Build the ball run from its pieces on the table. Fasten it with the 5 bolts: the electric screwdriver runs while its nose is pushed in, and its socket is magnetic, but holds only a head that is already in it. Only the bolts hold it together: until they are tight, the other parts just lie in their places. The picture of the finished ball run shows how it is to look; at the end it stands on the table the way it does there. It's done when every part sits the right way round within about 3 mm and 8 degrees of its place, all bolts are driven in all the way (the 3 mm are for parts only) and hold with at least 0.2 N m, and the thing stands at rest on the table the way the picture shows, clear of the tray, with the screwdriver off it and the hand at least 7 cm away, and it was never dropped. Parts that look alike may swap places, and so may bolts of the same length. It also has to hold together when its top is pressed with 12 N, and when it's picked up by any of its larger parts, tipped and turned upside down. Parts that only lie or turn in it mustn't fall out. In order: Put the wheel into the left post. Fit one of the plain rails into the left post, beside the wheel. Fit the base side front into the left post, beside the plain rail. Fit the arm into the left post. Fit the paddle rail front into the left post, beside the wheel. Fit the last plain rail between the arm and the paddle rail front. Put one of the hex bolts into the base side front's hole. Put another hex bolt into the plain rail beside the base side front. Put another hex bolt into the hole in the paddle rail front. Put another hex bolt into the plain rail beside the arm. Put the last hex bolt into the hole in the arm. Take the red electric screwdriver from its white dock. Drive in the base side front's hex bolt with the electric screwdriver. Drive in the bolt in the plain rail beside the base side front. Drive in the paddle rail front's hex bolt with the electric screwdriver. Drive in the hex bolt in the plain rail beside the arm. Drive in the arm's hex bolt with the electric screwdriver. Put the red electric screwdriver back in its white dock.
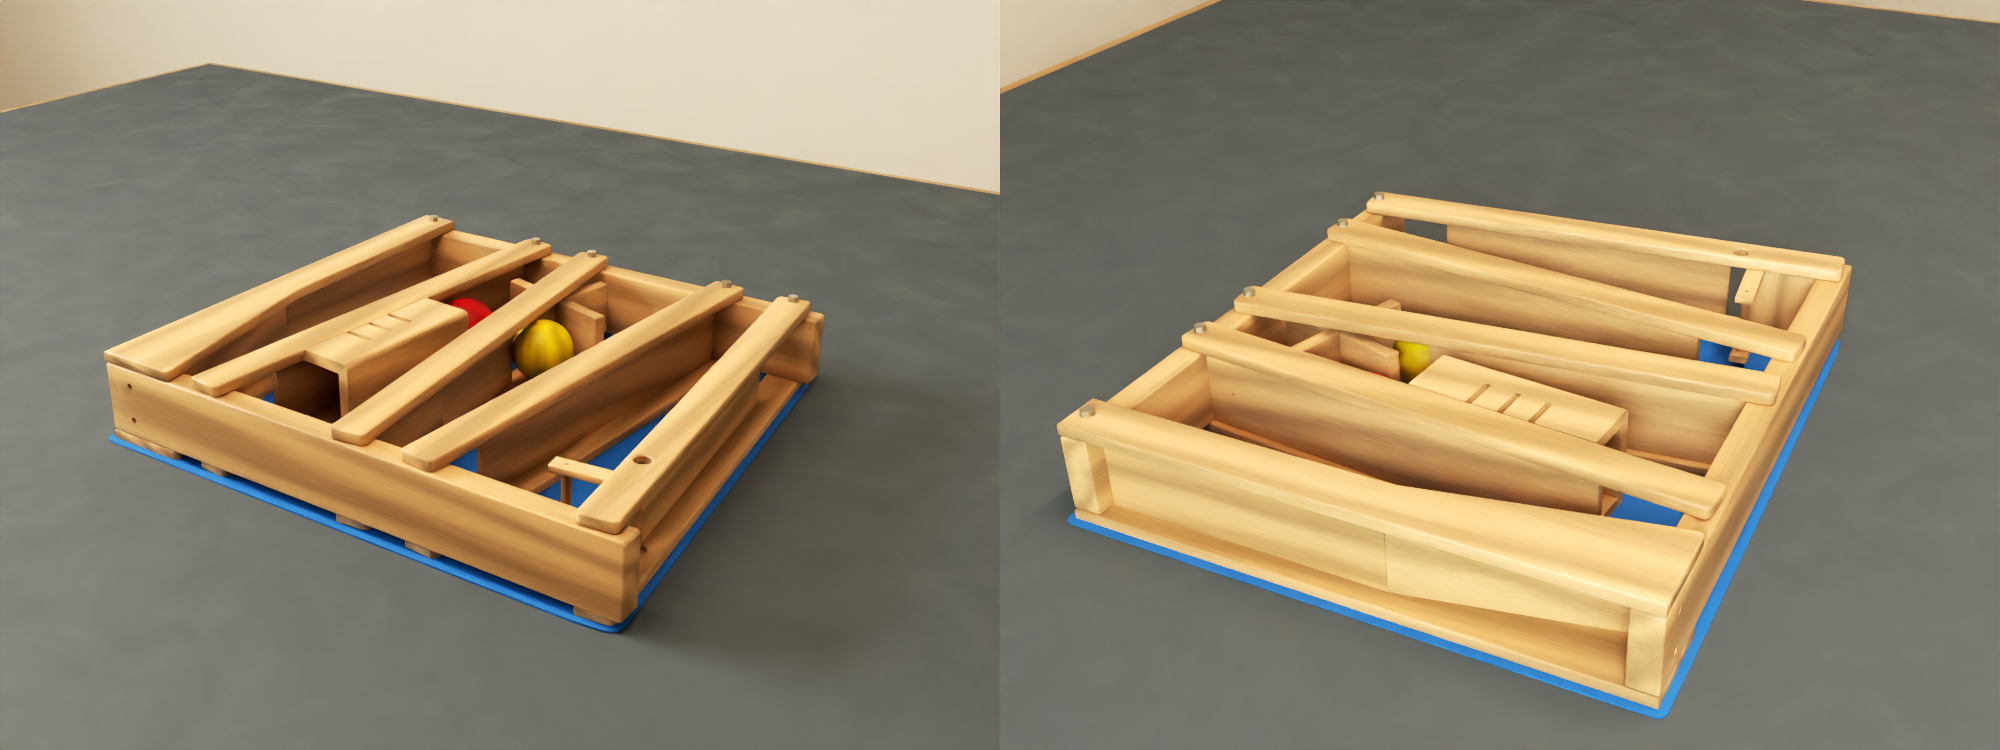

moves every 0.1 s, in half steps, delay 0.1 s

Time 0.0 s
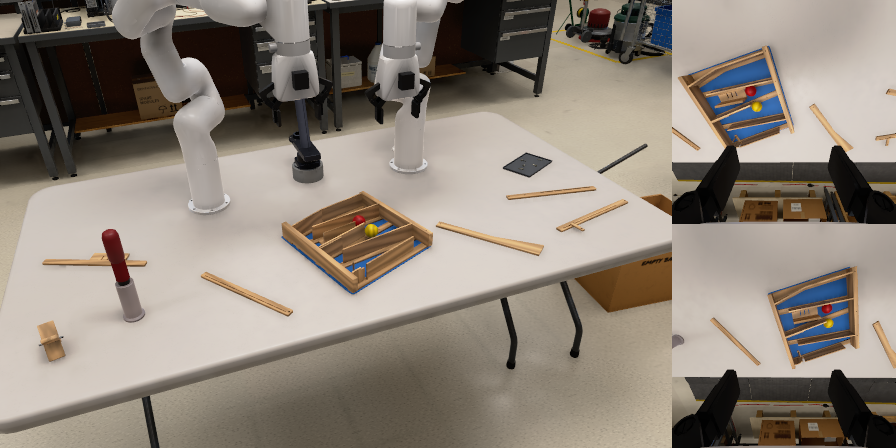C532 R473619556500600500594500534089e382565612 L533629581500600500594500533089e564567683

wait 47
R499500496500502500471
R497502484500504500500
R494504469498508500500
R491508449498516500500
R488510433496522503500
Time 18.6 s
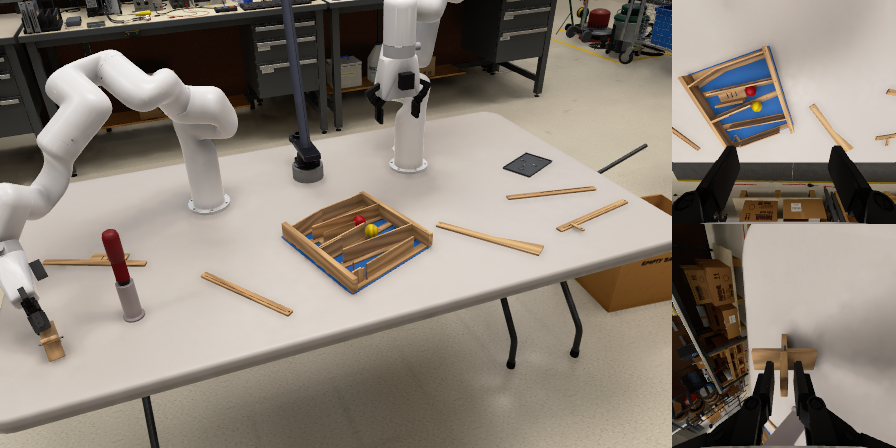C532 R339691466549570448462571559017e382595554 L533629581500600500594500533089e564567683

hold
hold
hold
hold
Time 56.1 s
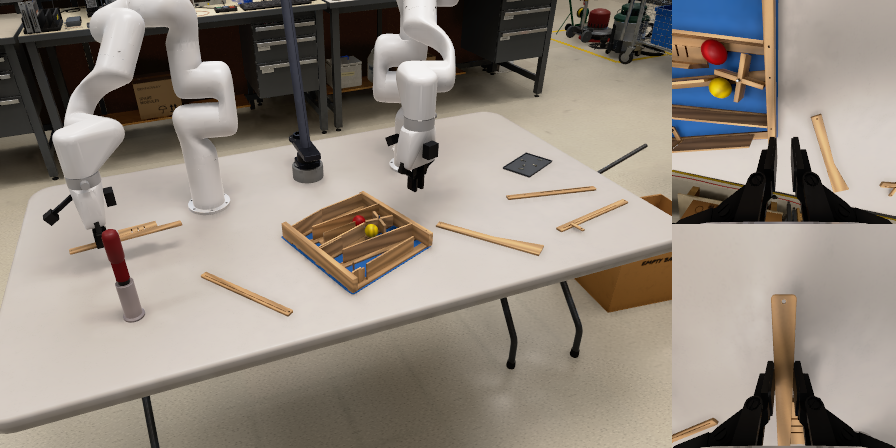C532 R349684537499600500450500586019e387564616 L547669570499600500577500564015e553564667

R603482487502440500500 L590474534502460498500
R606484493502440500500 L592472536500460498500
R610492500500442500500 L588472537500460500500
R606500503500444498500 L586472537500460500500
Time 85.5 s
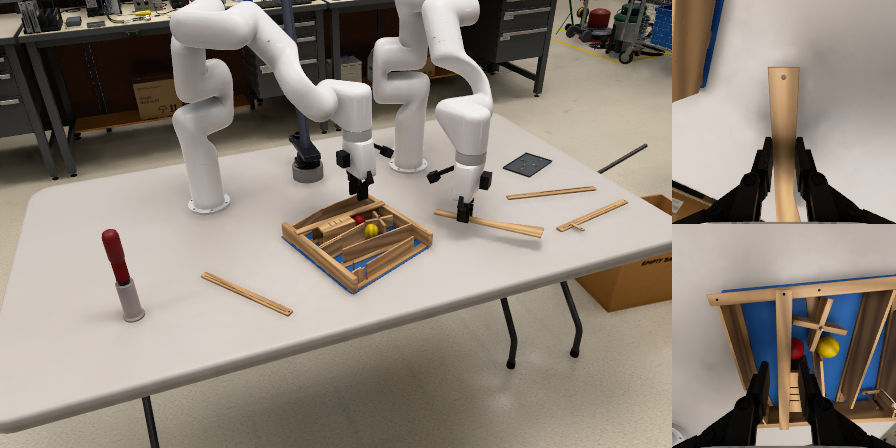C532 R507678576501600500552500414031e416568601 L576691566500600500542500591023e553567646

R438476452500516500500 L439464511500420500500
R428476442500520500500 L433462514500414500500
R422478439500520502500 L432462519500412500500
R418476440500522502500 L434470518500410500500
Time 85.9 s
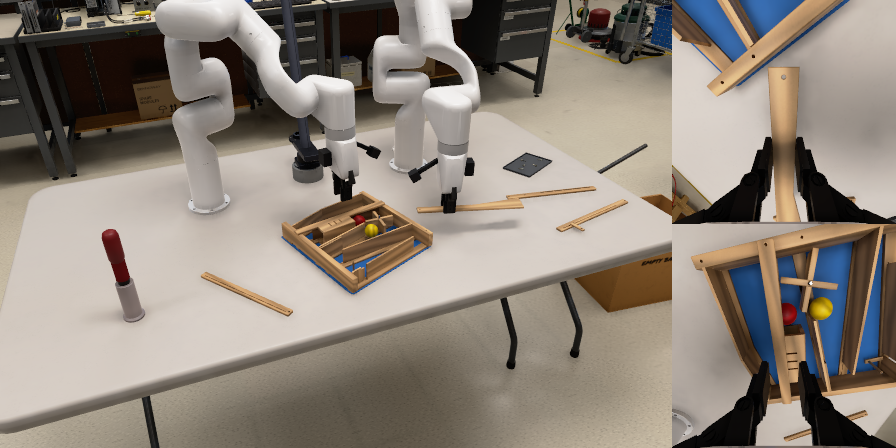C532 R495673566501600500542500409031e408565606 L565684568500600500488500599023e552565655

R415474445500522500500 L435478514500410500500
R413476447500522500500 L434490516500412502500
R411480447500522502500 L435496520500412502500
R407482446500522502500 L435498520500410500500
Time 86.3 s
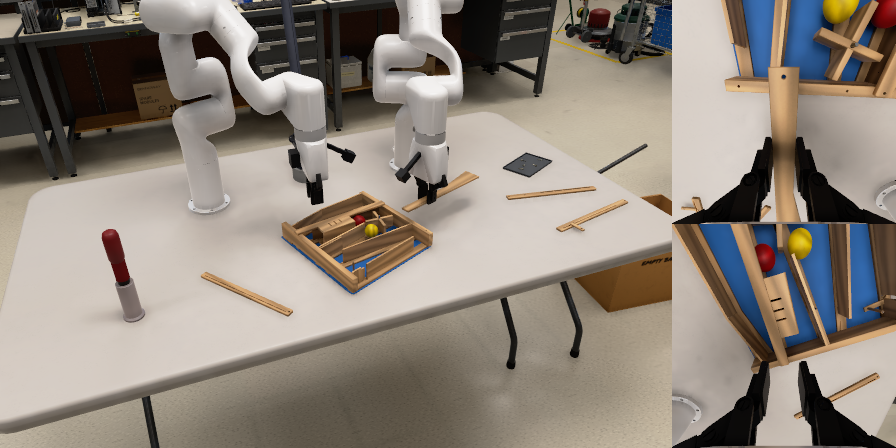C532 R478668554501600500527499404031e399564613 L551679572500600500431500573023e552564662

R409480448500522500500 L438500518500410500500
R408480452500522500500 L439502519500410500500
R409478458500522502500 L439502521500410502500
R408478462500522502500 L440502525500412502500
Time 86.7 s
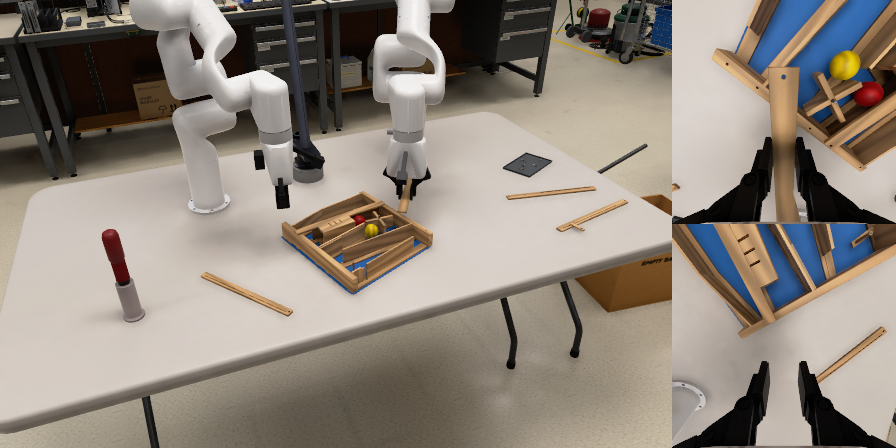C532 R458664543501600500511499401031e393564619 L538679576500600500401500515023e551564665

R407474460500522500500 L438500526500410500500e502500512
R405474461500524500500 L438498526500410500500
R405474459500524502500 L438498528500410500500
R406476464500522502500 L440498527500412502500
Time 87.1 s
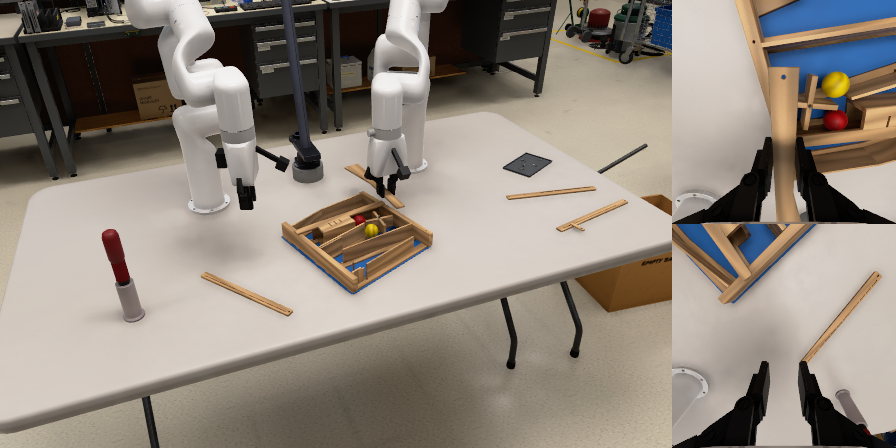C532 R438658535501600500495500400031e389565625 L524679581500600500412500452023e550564668

R399476470500524502500 L436498528500410500500
R404478475500522502500 L442498527500412500500
R408480474500522502500 L445498531500412502500
R422482474500520500500 L449498530500412502500
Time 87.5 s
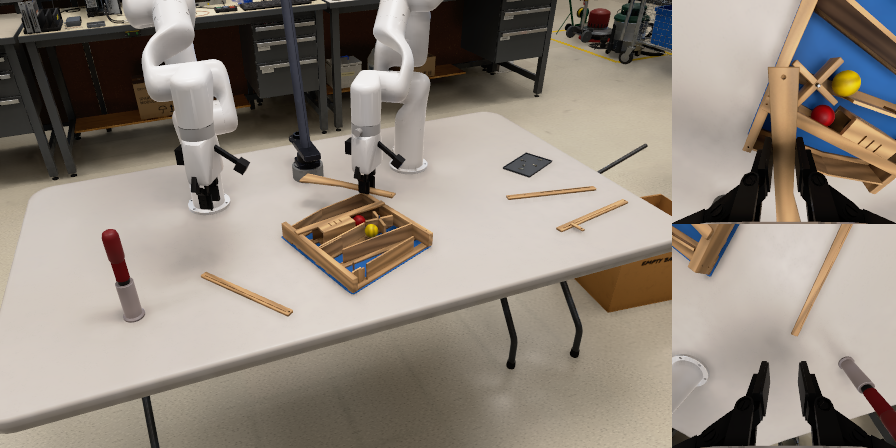C532 R418654529500600500478500402031e388566628 L512679587500600500459500409023e549564670

R435488479500516500500 L447500530500412500500
R455494488500510502500 L445504531502414500500
R479496494 L448506528500420502500
L458514524500432502500
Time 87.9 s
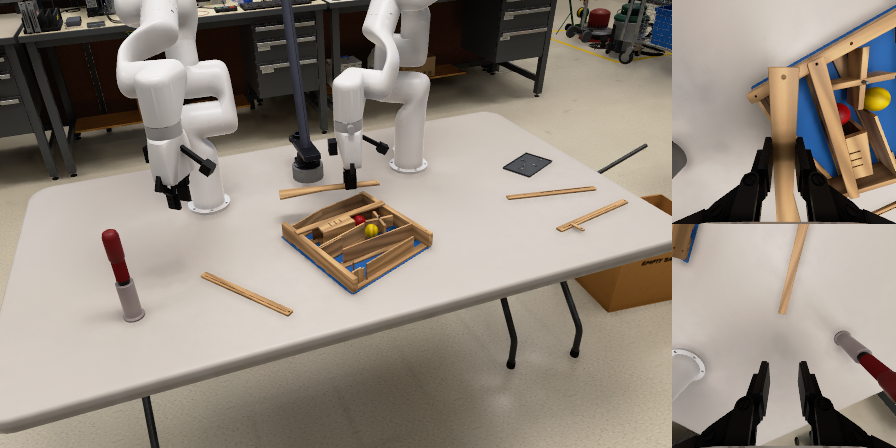C532 R404651524500600500466500406031e388566628 L500679593501600500522500402023e547564671

L467524520500448500500
L482532512500466500500
L493534505500484502500
R500500500 L500528502
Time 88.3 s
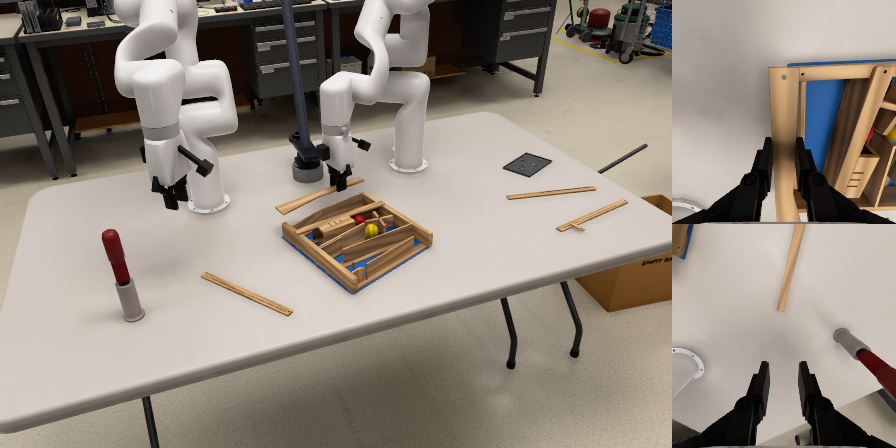C532 R403651524499600500466500406031e388566627 L493684597501600500558500418023e545564668

L502520500500500500500
hold
hold
hold
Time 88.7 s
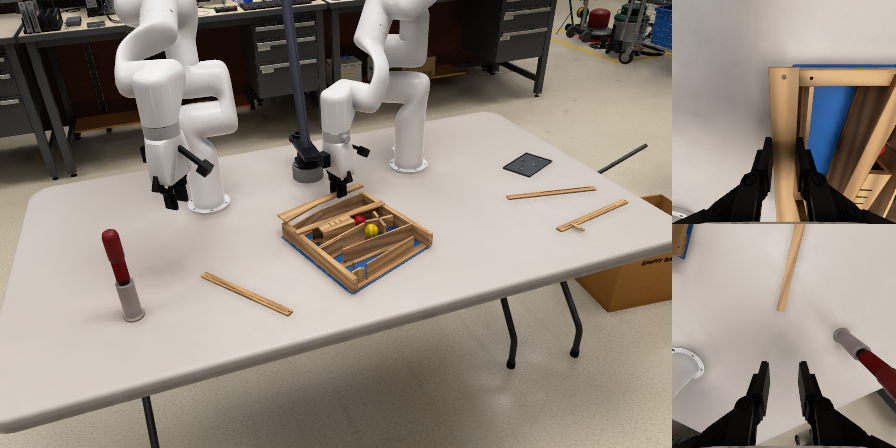C532 R403651524499600500466500406031e388566627 L493688598500600500559500419023e544564664

L500500500
hold
L500500500500498500500
hold
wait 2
